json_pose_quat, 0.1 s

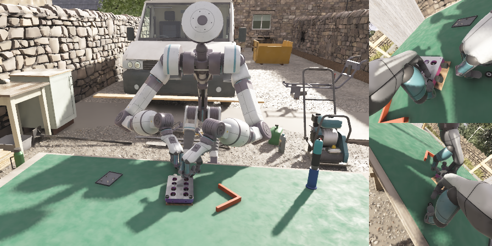R 652 -80 6, 5 3 -100, 86 50 5, 14, tips 24 35 133, 26 83 135, 9 55 89. L 783 7 31, 4 -3 -100, -78 62 -5, 7, tips 24 -39 134, 26 -78 136, 9 -54 93. Base. Camera 1922 125 689, -94 -12 -33, -13 99 0
{"right": {"position": [0.652, -0.080, 0.006], "rotation": [0.014, 0.499, 0.866, 0.023], "gripper": 0.014, "thumb": [0.024, 0.035, 0.133], "index": [0.026, 0.083, 0.135], "middle": [0.009, 0.055, 0.089]}, "left": {"position": [0.783, 0.007, 0.031], "rotation": [0.012, -0.435, 0.900, -0.023], "gripper": 0.007, "thumb": [0.024, -0.039, 0.134], "index": [0.026, -0.078, 0.136], "middle": [0.009, -0.054, 0.093]}, "base": [0.000, 0.000, 0.000]}

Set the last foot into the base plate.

{"right": {"position": [0.652, -0.079, 0.004]}, "left": {"thumb": [0.024, -0.038, 0.133]}}
